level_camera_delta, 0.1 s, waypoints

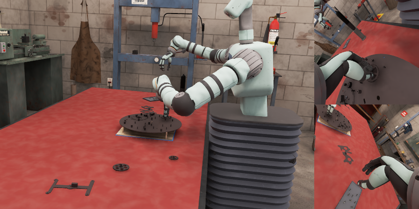R 70 269 2026, 0 100 0, -82 0 -58, 27, tips 13 20 105, 20 59 106, 5 59 105. L 66 431 1481, 2 100 0, -15 1 -99, 1, tips 13 -31 104, 20 -45 105, 6 -44 105. Base. Camera 501, 1 25 97, 100 -5 0

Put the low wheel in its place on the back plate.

R500500500500499500501t500500500i500500500m500500500 L500502501500500500499t500499500i500501500m500501500 B500499500
